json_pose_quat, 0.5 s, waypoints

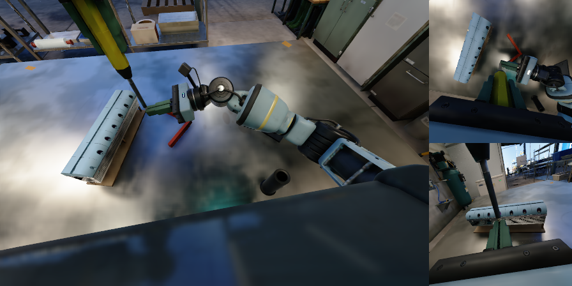R 534 120 895, 0 99 -16, 100 0 0, 2. L 538 133 1069, -1 -1 -100, 0 -100 1, 30. Base. Camera 209 -11 1203, 51 -9 -85, -17 -99 0
{"right": {"position": [0.534, 0.120, 0.895], "rotation": [0.457, -0.540, -0.539, -0.458], "gripper": 0.002}, "left": {"position": [0.538, 0.133, 1.069], "rotation": [0.005, 1.000, -0.001, -0.003], "gripper": 0.030}, "base": [0.000, 0.000, 0.000]}

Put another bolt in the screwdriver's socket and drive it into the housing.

{"right": {"position": [0.534, 0.120, 0.896], "gripper": 0.000}, "left": {"position": [0.537, 0.133, 1.059], "gripper": 0.000}}
